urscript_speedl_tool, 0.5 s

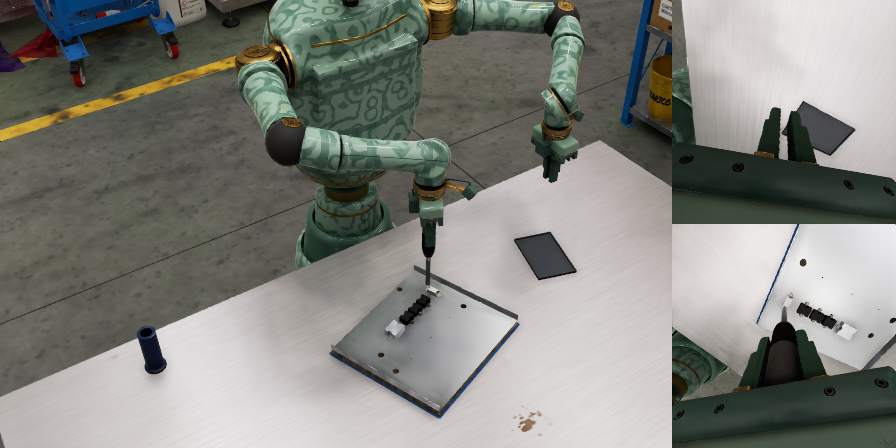R 139 1197 1378, 1 100 1, 0 1 -100, 29. L 454 1238 1631, 1 100 -1, 49 -1 -87, 10. Base. Camera 1380, -4 64 77, 100 5 0

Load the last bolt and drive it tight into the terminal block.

speedl(in_tool([0.000, 0.000, 0.014, 0.00, 0.00, 0.00]), a=5) # right
rq_move(254) # right
speedl(in_tool([0.000, 0.000, 0.000, 0.00, 0.00, 0.00]), a=5) # left
rq_move(232) # left
set_base([0.000, 0.000, 0.000])
